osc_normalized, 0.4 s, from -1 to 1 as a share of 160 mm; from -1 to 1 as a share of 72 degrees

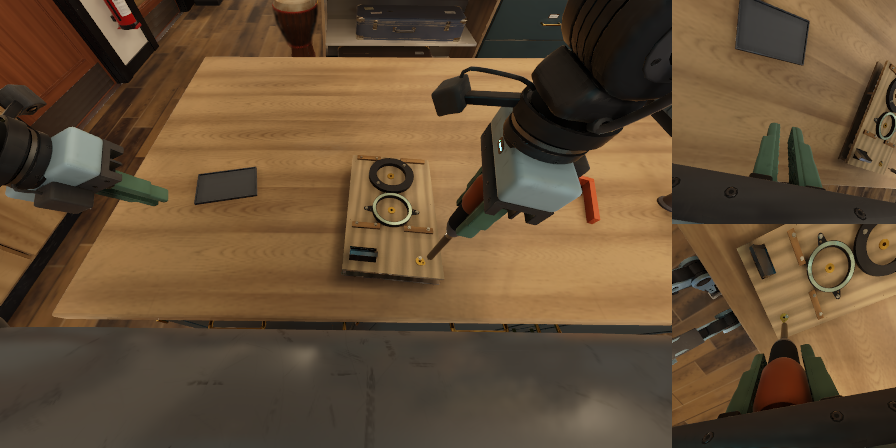R 375 -170 207, 1 3 -100, 97 -26 0, 37. L 424 283 175, 32 -32 -89, 9 -93 36, 11. Base. Camera 204 1 464, 51 1 -86, 1 -100 0

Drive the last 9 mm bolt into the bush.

[-0.002, -0.004, -0.011, 0.000, 0.000, 0.000, 0.99, 0.000, 0.000, 0.000, 0.000, 0.000, 0.000, 0.80, 0.000, 0.000, 0.000]
